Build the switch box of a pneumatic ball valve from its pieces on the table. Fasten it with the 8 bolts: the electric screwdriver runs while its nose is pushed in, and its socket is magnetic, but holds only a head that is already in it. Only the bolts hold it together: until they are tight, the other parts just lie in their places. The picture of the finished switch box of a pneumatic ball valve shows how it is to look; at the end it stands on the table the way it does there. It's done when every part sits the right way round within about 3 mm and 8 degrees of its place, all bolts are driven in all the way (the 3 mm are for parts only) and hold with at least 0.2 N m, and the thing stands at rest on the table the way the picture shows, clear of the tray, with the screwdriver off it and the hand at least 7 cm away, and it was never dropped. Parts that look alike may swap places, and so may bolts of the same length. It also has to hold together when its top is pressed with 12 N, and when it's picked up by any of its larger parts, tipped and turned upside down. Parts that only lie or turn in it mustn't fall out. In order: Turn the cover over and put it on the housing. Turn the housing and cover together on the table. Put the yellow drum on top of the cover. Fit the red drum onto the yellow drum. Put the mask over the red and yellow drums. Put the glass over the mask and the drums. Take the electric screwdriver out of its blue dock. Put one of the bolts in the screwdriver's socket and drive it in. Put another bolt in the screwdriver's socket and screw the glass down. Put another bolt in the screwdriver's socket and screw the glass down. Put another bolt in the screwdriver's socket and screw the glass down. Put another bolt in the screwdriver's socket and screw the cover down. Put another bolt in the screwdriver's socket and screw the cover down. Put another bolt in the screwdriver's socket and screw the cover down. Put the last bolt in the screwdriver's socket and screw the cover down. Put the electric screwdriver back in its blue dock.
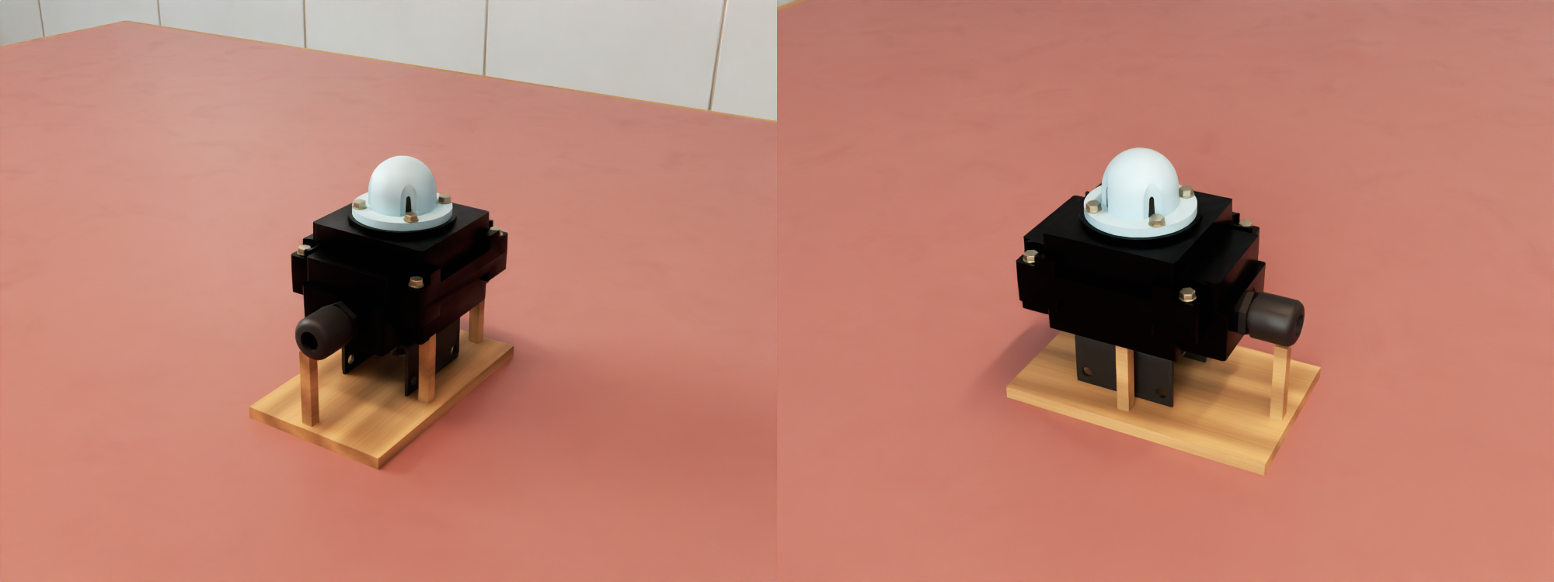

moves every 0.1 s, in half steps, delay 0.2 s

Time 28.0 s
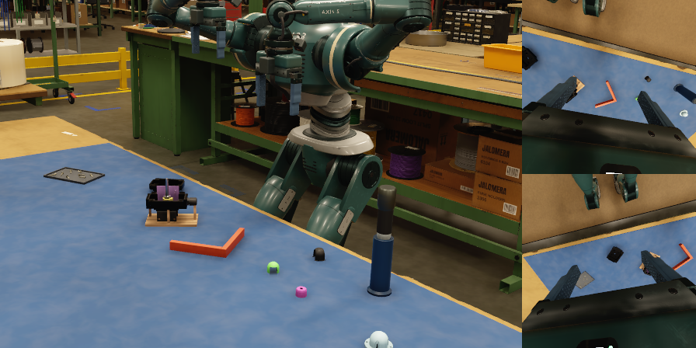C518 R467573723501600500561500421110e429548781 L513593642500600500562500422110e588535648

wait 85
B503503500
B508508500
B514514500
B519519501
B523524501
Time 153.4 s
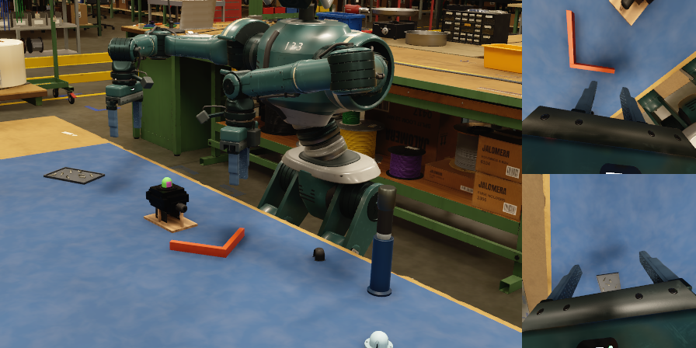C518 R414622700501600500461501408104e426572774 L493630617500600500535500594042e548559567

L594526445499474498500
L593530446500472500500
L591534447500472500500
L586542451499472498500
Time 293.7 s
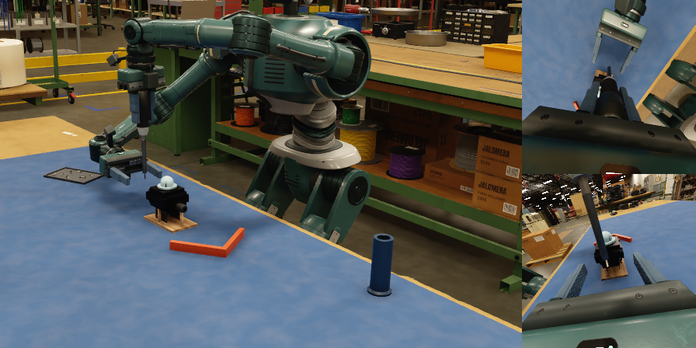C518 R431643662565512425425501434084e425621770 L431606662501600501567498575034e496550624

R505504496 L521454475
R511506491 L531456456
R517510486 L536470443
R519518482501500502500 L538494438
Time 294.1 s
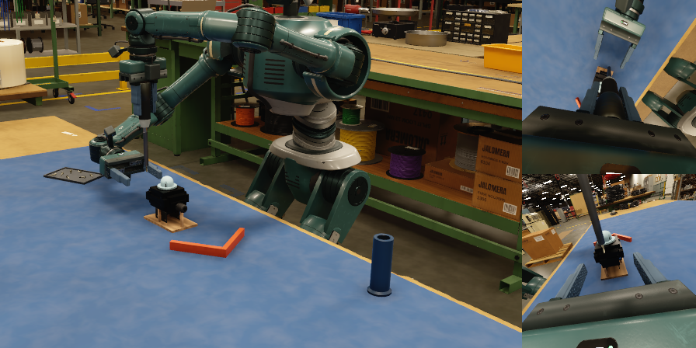C518 R431643662565512425425501434084e425622770 L433599659501600501567498575034e499546623

R521520478 L534512444
R522518477 L522526461
R525516474 L511528478
R526514469 L504522492497500500500
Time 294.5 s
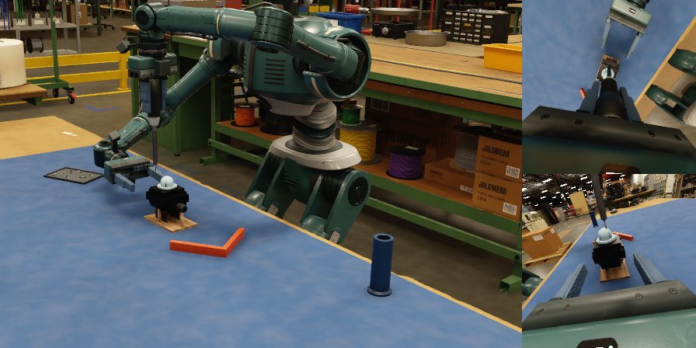C518 R435646658565513425425501434084e426623767 L440597647501600502567498575034e509545614

R529510463 L503512497
R532506466 L503506500
R528506472
R519506482
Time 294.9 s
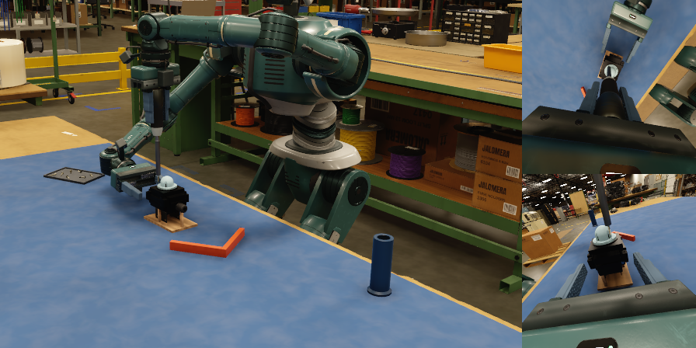C518 R441649651566513426425501434084e428626762 L442602645501600500567499574034e510547612

R510502490
R503500495
hold
hold
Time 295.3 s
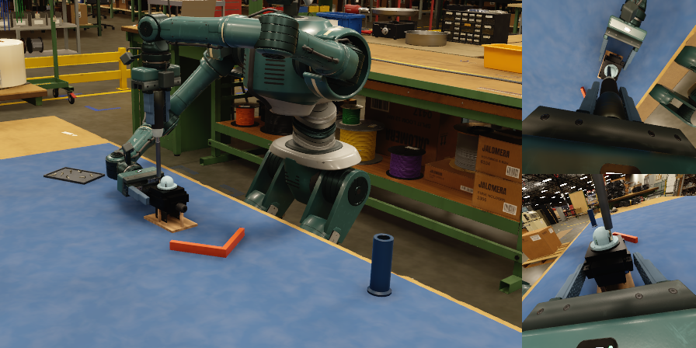C518 R445650647565513425425501434084e430627758 L442603644501600501567499575034e510548612

R500500500500500500460
R500500500500500500460
R500500500500500500460
R500500500500500500460
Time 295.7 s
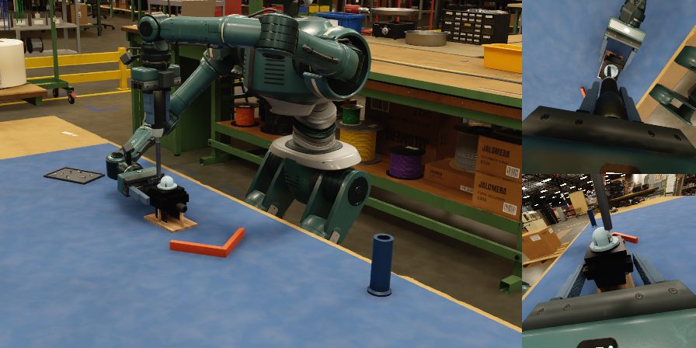C518 R445650647565513425425501434078e430627758 L442603644501600501567499575034e510548612

R500500500500500500490
R500500500500500500490
R500500500500500500490
hold
hold
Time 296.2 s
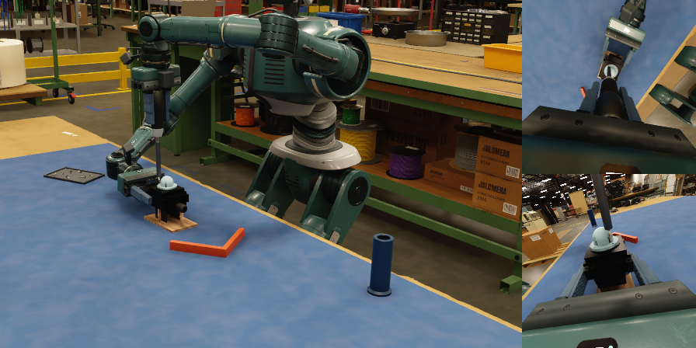C518 R445650647565513426425501434071e430627758 L442603645501600501567499575034e510548612

hold
hold
hold
hold
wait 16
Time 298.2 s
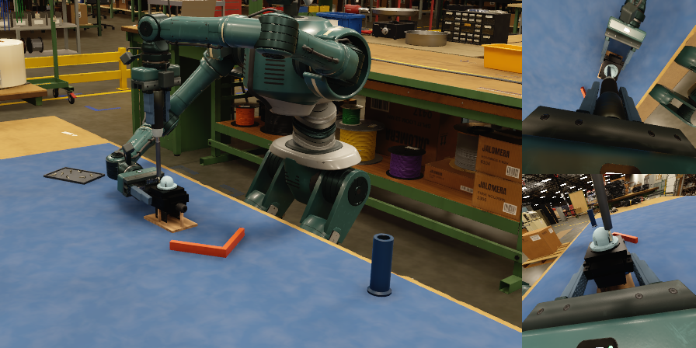C518 R445650647565513426425501434071e430627758 L442603645501600501567499575034e510548612

hold
hold
hold
hold
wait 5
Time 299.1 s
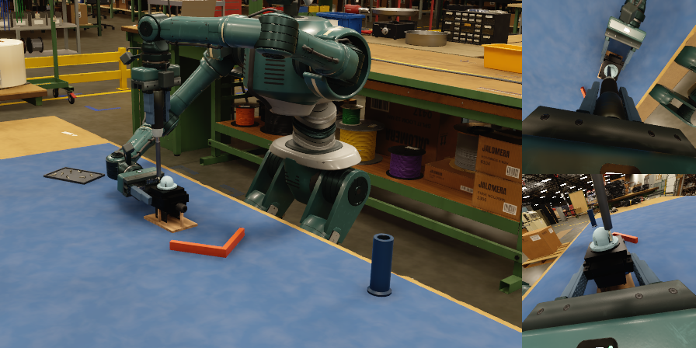C518 R445650647565513426425501434071e430627758 L442603645501600501567499575034e510548612

hold
hold
hold
hold
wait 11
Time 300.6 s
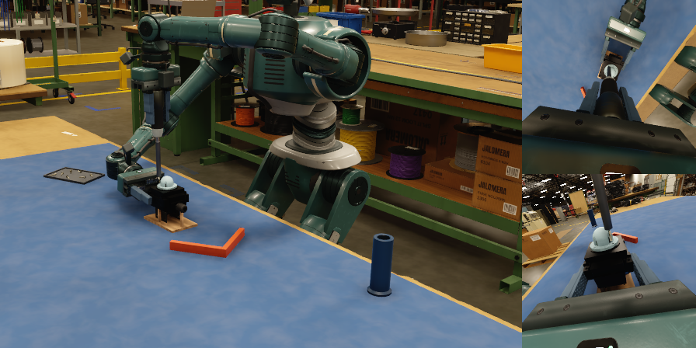C518 R445650647565513426425501434071e430627758 L442603645501600501567499575034e510548612

hold
hold
hold
hold
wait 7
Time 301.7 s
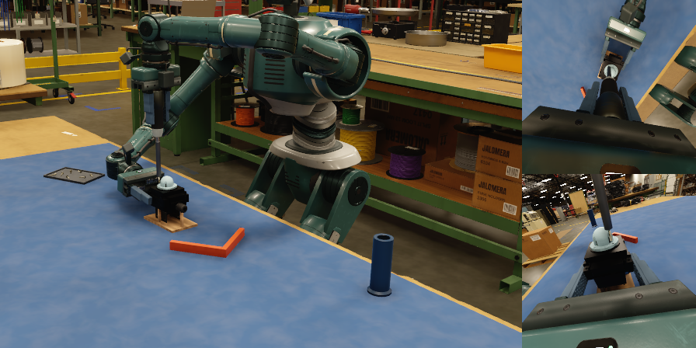C518 R445650647565513426425501434071e430627758 L442603645501600501567499575034e510548612

hold
hold
hold
hold
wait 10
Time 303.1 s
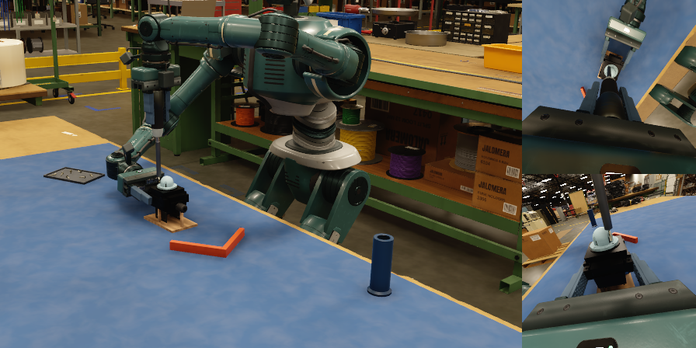C518 R445650647565513426425501434071e430627758 L442603645501600501567499575034e510548612

hold
hold
hold
hold
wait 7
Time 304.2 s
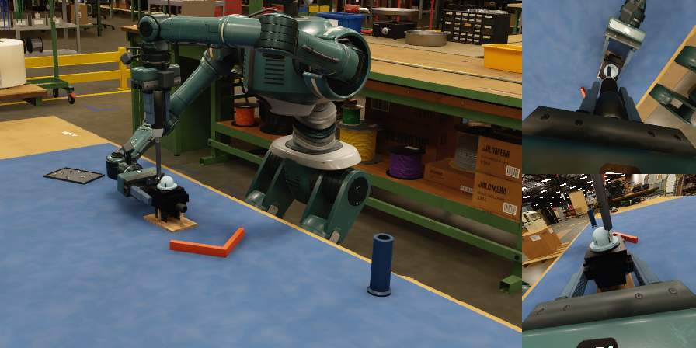C518 R445650647565513426425501434071e430627758 L442603645501600501567499575034e510548612

hold
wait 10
L499500498
L500502497
L499504498
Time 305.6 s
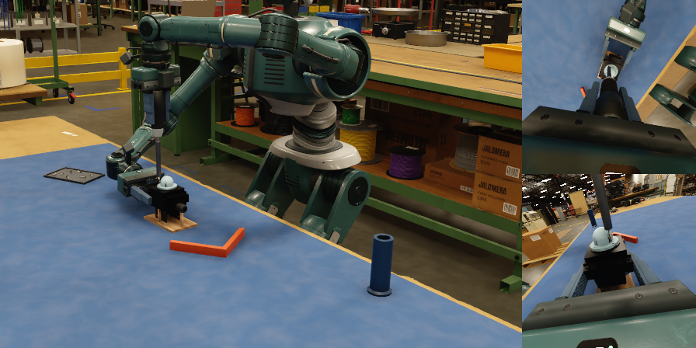C518 R445650647565513426425501434071e430627758 L442603645501600501567499575034e510548612

L500504500
L500506500
L502508499
L500510497
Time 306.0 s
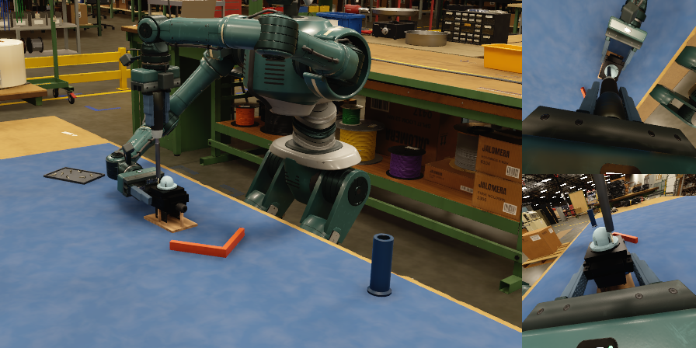C518 R445650647565513426425501434071e430627758 L442603644501600501567499575034e510548612

L500508497
L500504500
hold
hold
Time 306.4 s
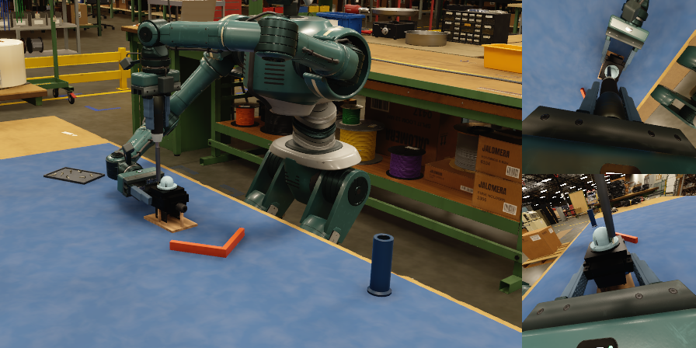C518 R445650647565513426425501434071e430627758 L442606644501600501567499575034e510549612

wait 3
L500502500
L500508500
L500512500
L500514500
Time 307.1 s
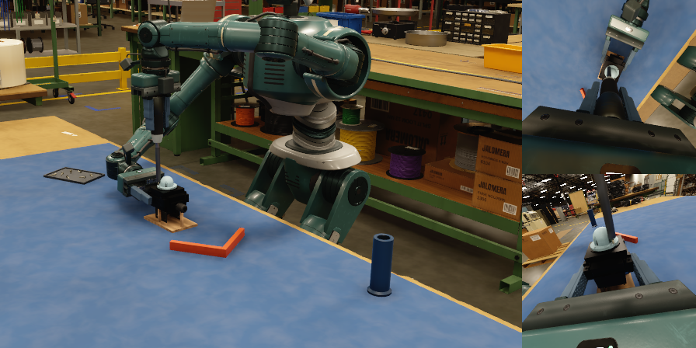C518 R445650647565513426425501434071e430627758 L442606644501600501567499575034e510549612

hold
L500510500
hold
L503512500
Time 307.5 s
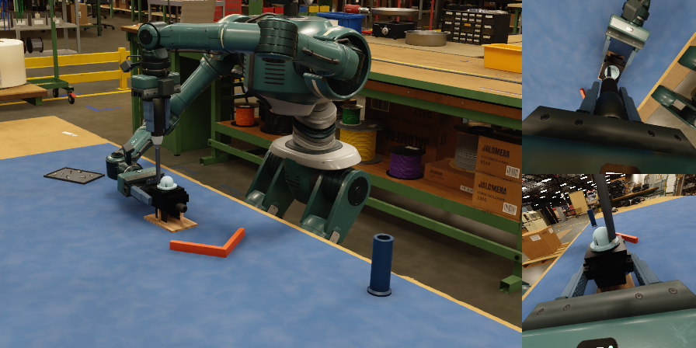C518 R445650647565513426425501434071e430627758 L442607644501600500566499575034e510550612

hold
L502512499
hold
L500512500
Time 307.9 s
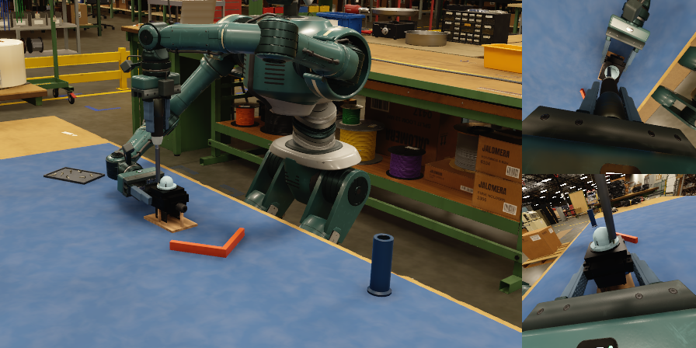C518 R445650647565513426425501434071e430627758 L442607644500600500566500575034e510550611

hold
hold
L502514499
hold
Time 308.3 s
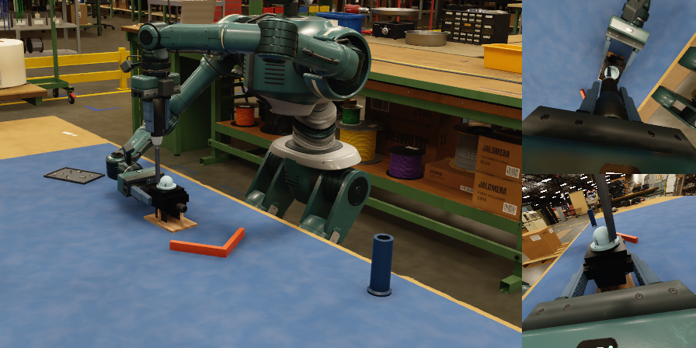C518 R445650647565513426425501434071e430627758 L442607644500600501567499575034e510550611

hold
L502512499
hold
hold
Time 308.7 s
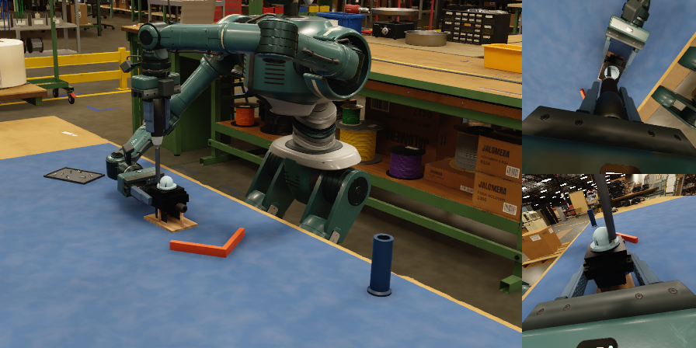C518 R445650647565513426425501434071e430627758 L442607644500600500567499575034e510550611

hold
hold
hold
hold
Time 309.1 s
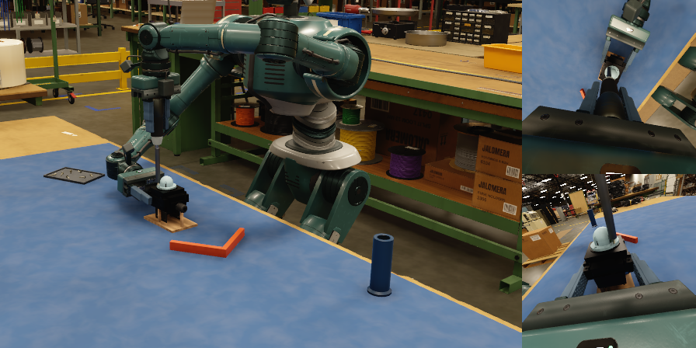C518 R445650647565513426425501434071e430627758 L442607644500600500567499575034e510550611

hold
hold
L502514499
hold
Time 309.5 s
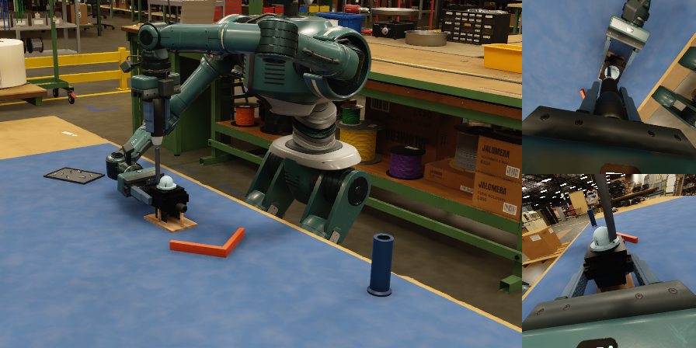C518 R445650647565513426425501434071e430627758 L442607644500600500567500575034e510550611

hold
L502512499
hold
hold
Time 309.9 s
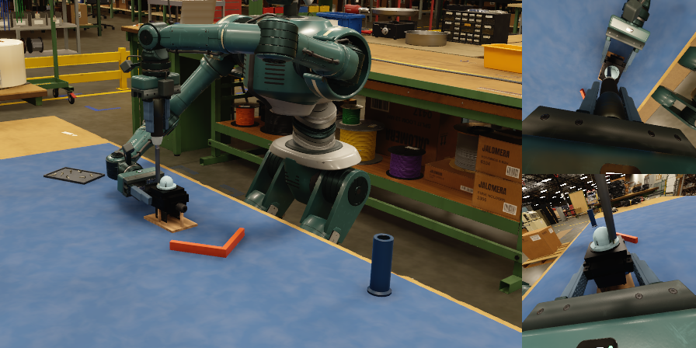C518 R445650647565513426425501434071e430627758 L442607644500600501567499575034e510550611

L503514500
hold
hold
L502512499
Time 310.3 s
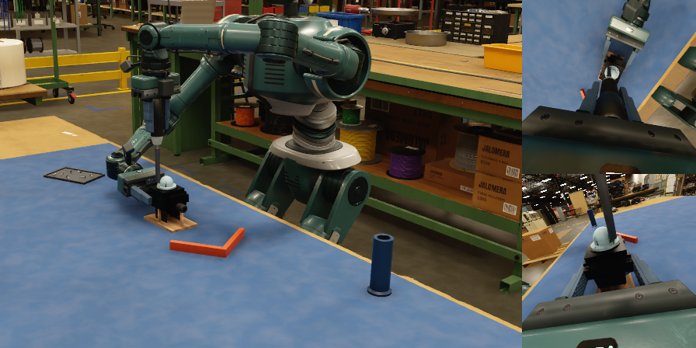C518 R445650647565513426425501434071e430627758 L442607644500600501567499575034e510550611

hold
hold
hold
hold
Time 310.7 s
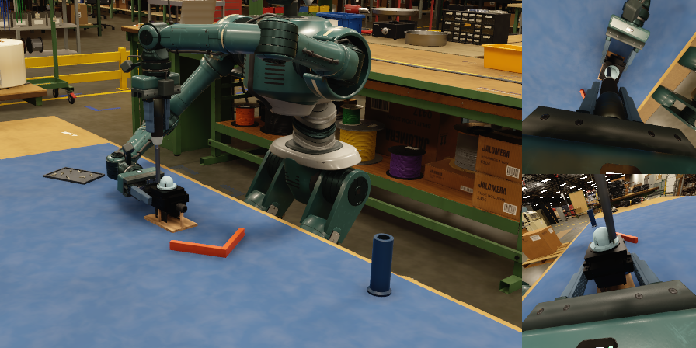C518 R445650647565513426425501434071e430627758 L442607644500600500566500575034e510550611

L500514500
hold
hold
L502512499
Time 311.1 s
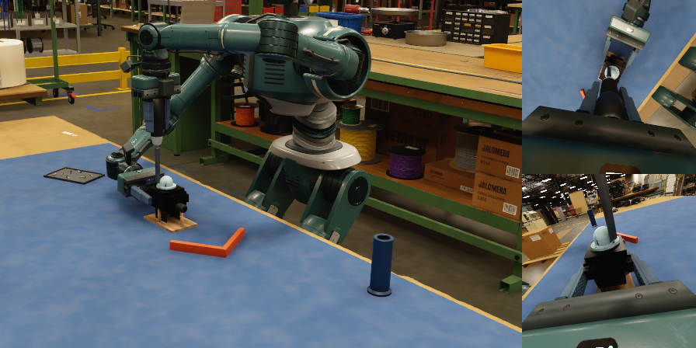C518 R445650647565513425425501434071e430627758 L442607644500600500567500575034e510550611

hold
hold
hold
hold
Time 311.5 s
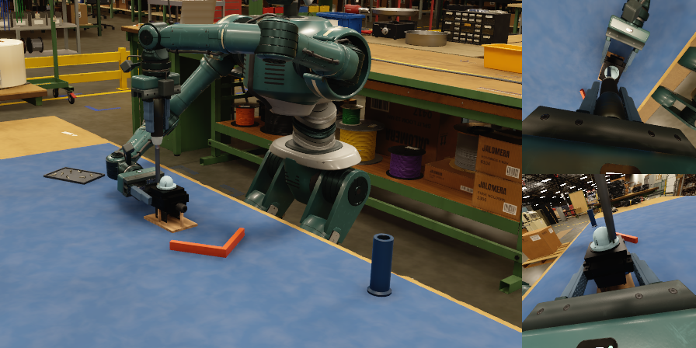C518 R445650647565513425425501434071e430627758 L442607644500600501567499575034e510550611

L503514500
hold
hold
hold
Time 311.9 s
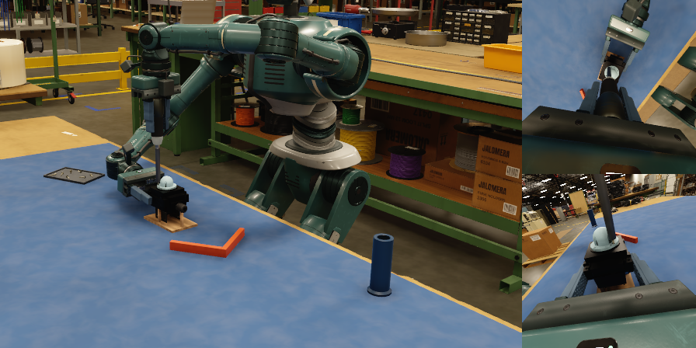C518 R445650647565513425425501434071e430627758 L442607644501600501567499575034e510550611

Le489602483
hold
hold
L502514499
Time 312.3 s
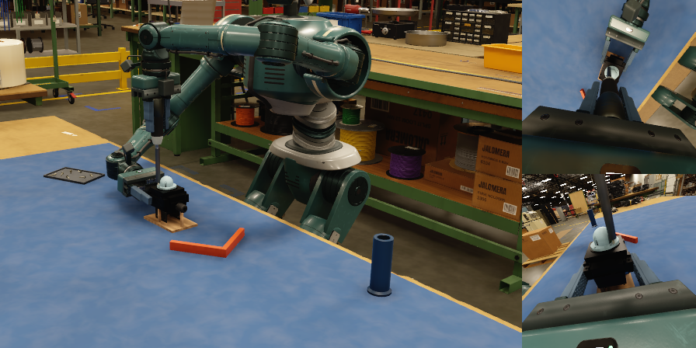C518 R445650647565513425425501434071e430627758 L442607644500600500567500574034e509556610

hold
hold
hold
hold
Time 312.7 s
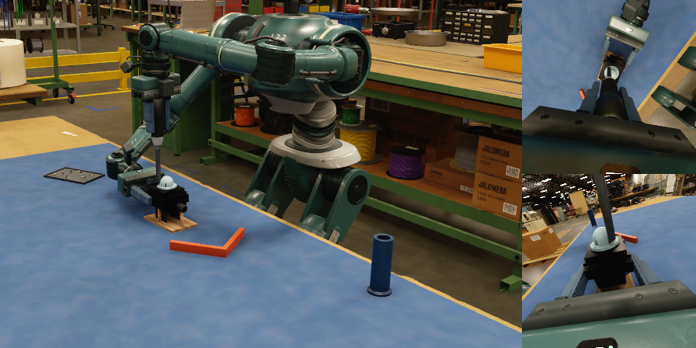C518 R445650647565513425425501434071e430626758 L442607644501600501567499575034e509562610

hold
hold
hold
hold
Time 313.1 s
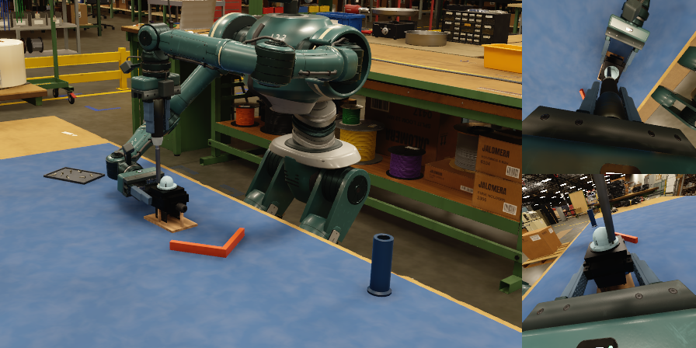C518 R445650647565513425425501434071e430626758 L442608644501600501567499575034e509562610

hold
hold
hold
Le500514500
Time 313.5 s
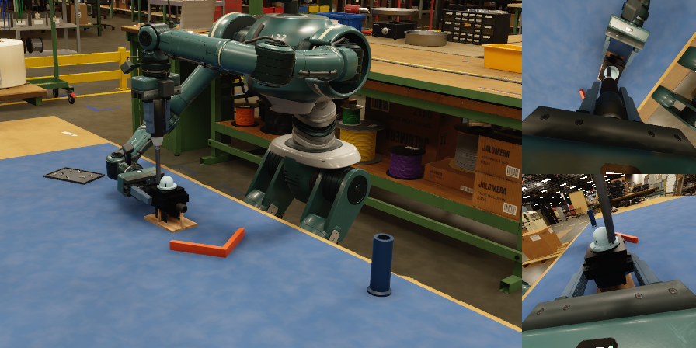C518 R445650647565513425425501434071e430626758 L442608644501600501567499575034e509562610

hold
L500512500
hold
hold
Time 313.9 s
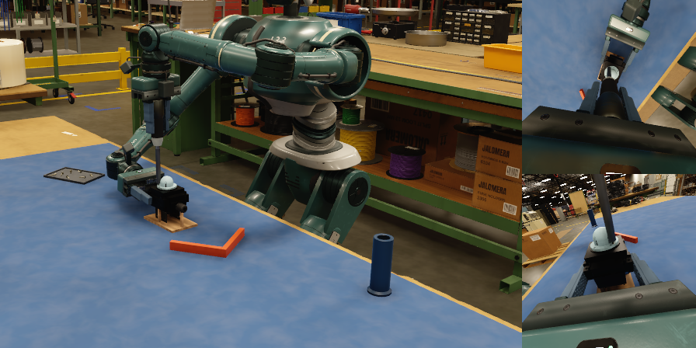C518 R445650647565513425425501434071e430627758 L442608644501600501567499575034e508564610

hold
hold
L502512499
hold
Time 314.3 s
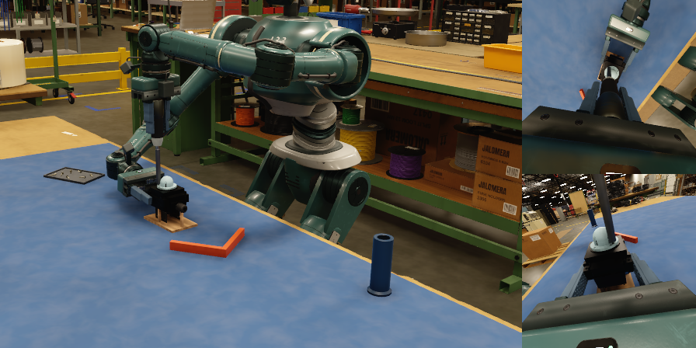C518 R445650647565513425425501434071e430627758 L442608644501600501567499575034e508564610

hold
hold
hold
hold
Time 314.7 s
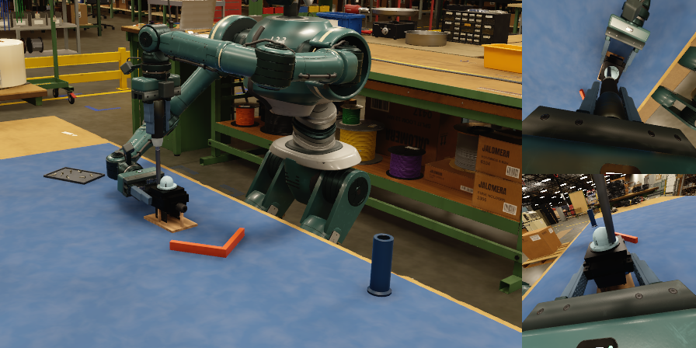C518 R445650647565513425425501434071e430627758 L442608644501600501567499575034e509564610

hold
Re500492500
Le499512498
L499512498
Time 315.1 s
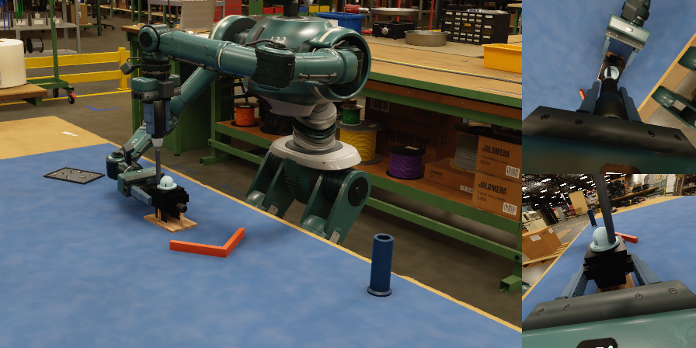C518 R445650647565513425425501434071e430627758 L442608644501600501567499575034e509564610

hold
L500512500
L502512499
hold
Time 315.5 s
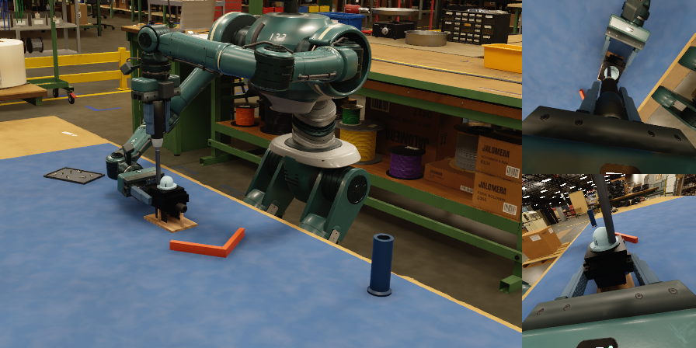C518 R445650647565513425425501434071e430626758 L442609644501600501567499575034e508565610

hold
hold
L500512500
hold
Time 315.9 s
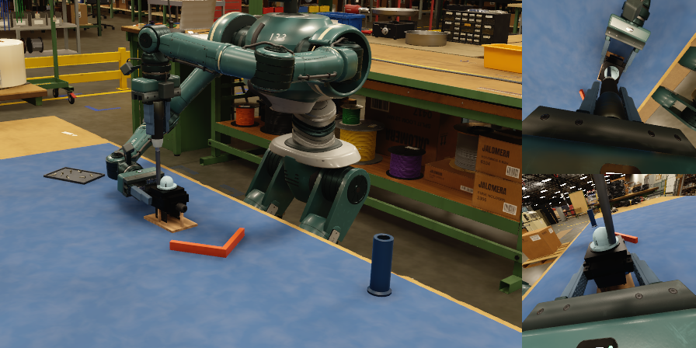C518 R445650647565513425425501434071e430626758 L442609644501600501567499575034e508565609

hold
hold
hold
hold
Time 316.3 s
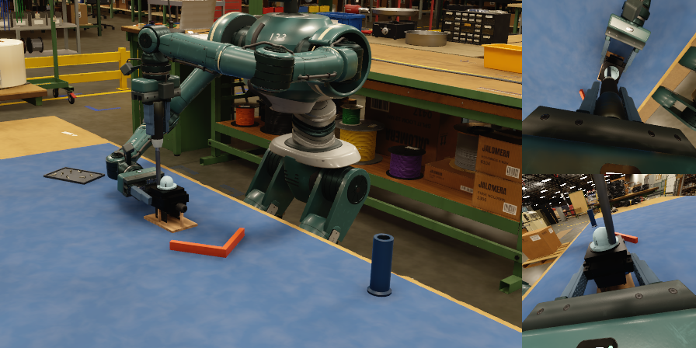C518 R445650647565513425425501434071e430626758 L442609644501600501567499575034e508565610

hold
L502512499500502500500
hold
hold
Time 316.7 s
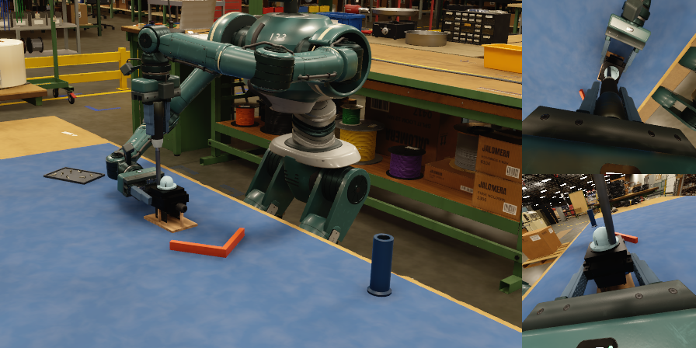C518 R445650647565513425425501434071e430626758 L442609644501600501566499575034e508565609

hold
hold
L500514500
hold
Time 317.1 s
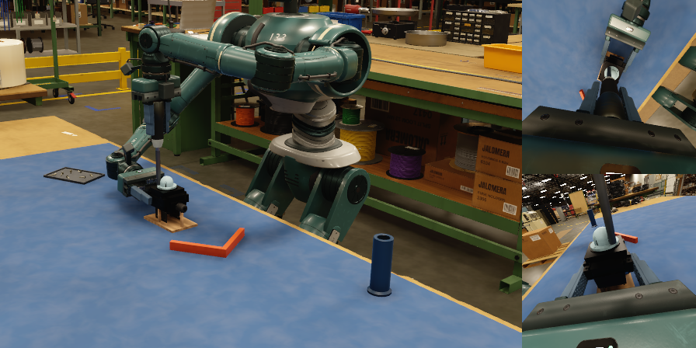C518 R445650647565513425425501434071e430626758 L442609644500600501567499574034e508565609

hold
L499512498
hold
hold
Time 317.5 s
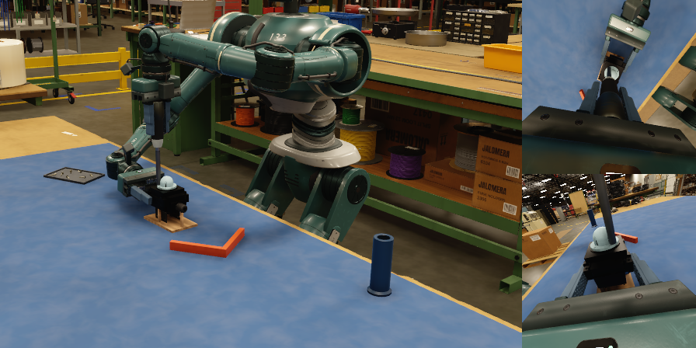C518 R445650647565513425425501434071e430626758 L442609644501600501567499574034e508565609

hold
hold
Le502516499
hold
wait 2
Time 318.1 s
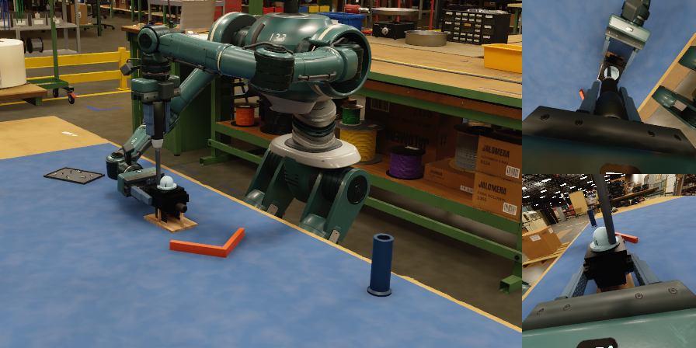C518 R445650647565513425425501434071e430626758 L442609644501600501567499574034e508566610

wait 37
L500506500
L500498500
L500488500
L500476500
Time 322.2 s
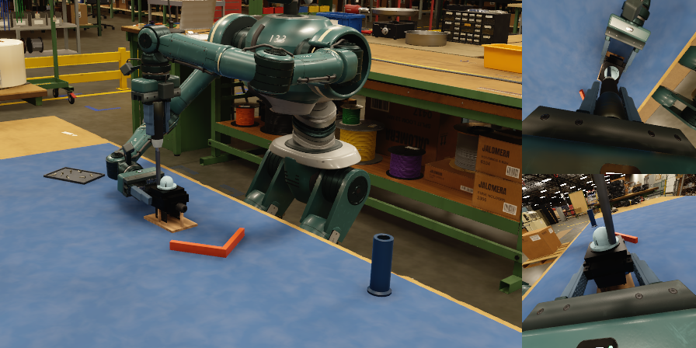C518 R445650647565513425425501434071e430626758 L442609644501600501567499574034e508566610

L500458500
R500500500500500500514 L500452500
R500500500500500500513 L500466500e500474503
L499480498
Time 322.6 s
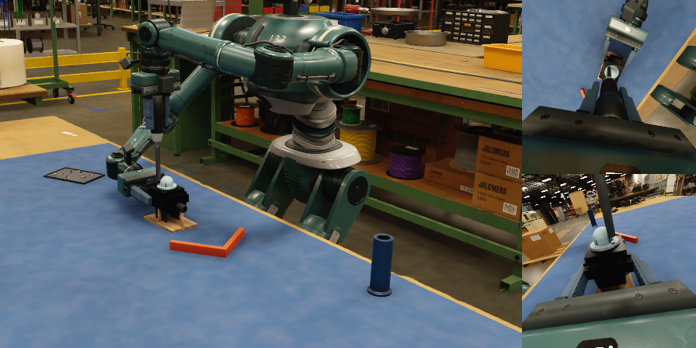C518 R445650647565513426425501434071e430626758 L442604644501600501567499574034e508564610

L500492500
R498502501
R498500504
R492498512
